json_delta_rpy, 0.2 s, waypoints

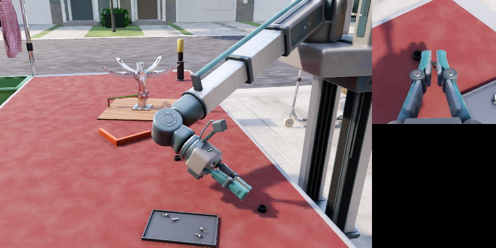R 537 577 56, -64 63 -45, 65 75 12, 6. Base. Camera 783 1169 456, -19 -91 -36, -98 20 0

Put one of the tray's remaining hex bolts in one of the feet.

{"arm": {"position": {"x": -33.1, "y": -2.5, "z": -4.9}, "rotation": {"roll": 3.3, "pitch": 13.6, "yaw": -3.6}, "grip": 0.00}}
